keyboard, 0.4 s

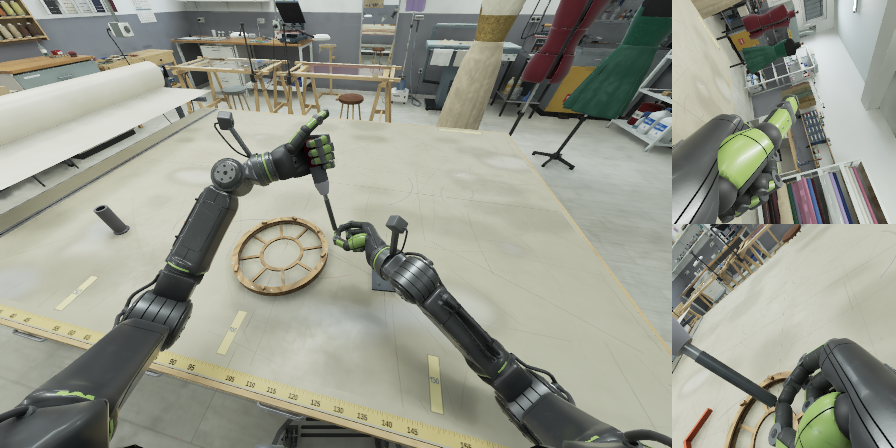R -4 404 368, -91 27 33, 38 19 90, 0, tips 18 41 106, 20 53 107, 7 45 62, -10 43 56, -22 42 51. L 4 191 409, 87 -34 -36, -43 -16 -89, 0, tips 65 -95 79, 23 -33 64, 5 -31 65, -11 -30 65, -29 -45 75. Base. Head 0 45. Camera 1364, 0 71 70, 100 0 0

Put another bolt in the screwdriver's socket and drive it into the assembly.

R> r2 s1
